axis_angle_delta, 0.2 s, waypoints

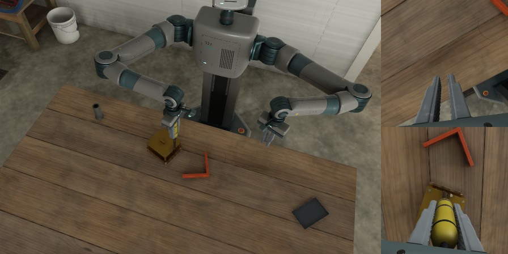R 541 -85 220, 1 0 -100, 98 -18 1, 31. L 446 331 218, 0 0 -100, -36 -93 0, 14. Base. Camera 1307 218 1468, -54 -16 -82, -32 95 2

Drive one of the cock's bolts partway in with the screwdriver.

right position: 0.0 -0.3 -0.2; rotation: -0.50 0.86 -0.01 1.1; gripper: 0.0
left position: 0.0 0.0 0.0
base: 0.0 0.0 0.0
